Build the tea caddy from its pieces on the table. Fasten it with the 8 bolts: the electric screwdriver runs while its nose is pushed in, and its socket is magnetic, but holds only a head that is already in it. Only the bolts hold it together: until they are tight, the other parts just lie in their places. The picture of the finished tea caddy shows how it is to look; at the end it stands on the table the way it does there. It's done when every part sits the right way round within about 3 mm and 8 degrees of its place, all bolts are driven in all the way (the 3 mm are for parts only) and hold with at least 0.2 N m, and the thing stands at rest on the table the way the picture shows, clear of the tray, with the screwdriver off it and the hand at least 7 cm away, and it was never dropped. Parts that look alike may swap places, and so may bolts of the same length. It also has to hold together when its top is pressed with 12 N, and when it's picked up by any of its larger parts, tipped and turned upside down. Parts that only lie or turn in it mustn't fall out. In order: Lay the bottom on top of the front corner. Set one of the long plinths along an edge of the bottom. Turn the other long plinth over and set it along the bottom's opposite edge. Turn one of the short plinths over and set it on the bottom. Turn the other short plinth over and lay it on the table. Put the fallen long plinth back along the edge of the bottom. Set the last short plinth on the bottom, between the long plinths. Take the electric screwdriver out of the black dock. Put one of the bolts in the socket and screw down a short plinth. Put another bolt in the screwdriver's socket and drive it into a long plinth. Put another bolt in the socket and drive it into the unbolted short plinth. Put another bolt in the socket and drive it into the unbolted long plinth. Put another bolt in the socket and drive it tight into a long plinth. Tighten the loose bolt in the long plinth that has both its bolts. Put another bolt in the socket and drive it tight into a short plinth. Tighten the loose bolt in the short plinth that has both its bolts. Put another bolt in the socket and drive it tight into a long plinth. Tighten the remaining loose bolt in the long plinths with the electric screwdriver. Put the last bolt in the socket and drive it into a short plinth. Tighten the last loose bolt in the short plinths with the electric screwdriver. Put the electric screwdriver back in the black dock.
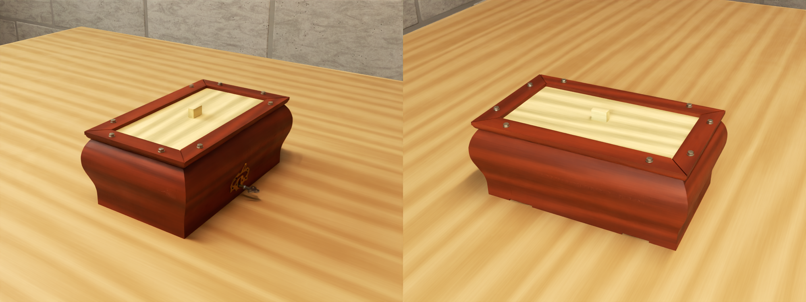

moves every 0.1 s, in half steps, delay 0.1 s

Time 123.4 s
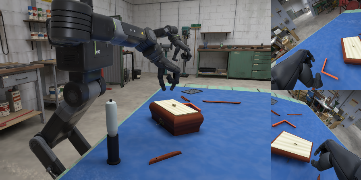C514 R528550443503599511599496512007t515531624i515563626m506543574r490540566l479539559e451492375 L568533551489598485421501561026t516482607i516426608m506456574r490460566l479461560e502500630

R448458404507516502500 L548506503507520495500t500492498i501507498m500500498r500500498l500499498
R451462399507516502500 L567512502508526493500t501487496i502513495m500500497r500500497l501500497
R451468395509516501500 L584514502509534490500t502484495i503515494m500500497r500500497l501500497
R448472393509518501500 L602514504508540488500t500504501i499496502m500500502r500500502l500500502
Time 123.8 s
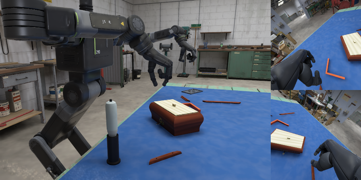C514 R518541424504599516600495501007t515531624i515563626m506543574r490540566l479539559e426493371 L579535552491599491431501572009t517471604i518436604m506456572r490460564l479461557e512506623

R446476399509518501500 L611514505509544486500m500500502r500500502l500500502
R449482406507516502500 L608514503509542486500i498490504m500500502
R453488415506514500500 L594514505508538486500m500500501l500500501
R463492433504510500500 L570510503506530487500
